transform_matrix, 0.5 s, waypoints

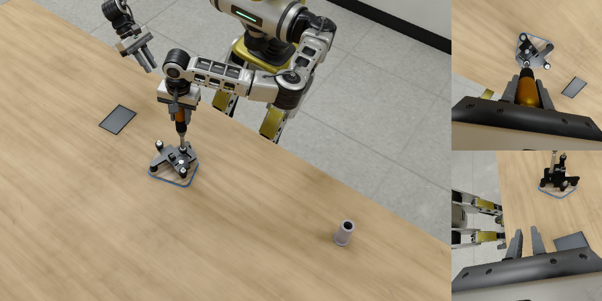R 350 -204 175, 1 62 -78, 100 -1 1, 18. L 479 38 212, 1 0 -100, 35 -94 0, 33. Base. Camera 1108 647 1228, -49 -34 -80, -60 80 2
right matrix: 0.000 1.000 0.008 0.350 0.782 -0.006 0.623 -0.204 0.623 0.006 -0.782 0.175; gripper: 0.018
left matrix: 0.937 0.350 0.006 0.479 0.350 -0.937 -0.003 0.038 0.004 0.005 -1.000 0.212; gripper: 0.033
base: 0.000 0.000 0.000

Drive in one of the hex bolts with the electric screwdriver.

right matrix: 0.000 1.000 0.010 0.350 0.779 -0.006 0.627 -0.204 0.627 0.008 -0.779 0.175
left matrix: 0.937 0.348 0.002 0.479 0.348 -0.937 -0.004 0.038 0.001 0.005 -1.000 0.203; gripper: 0.023
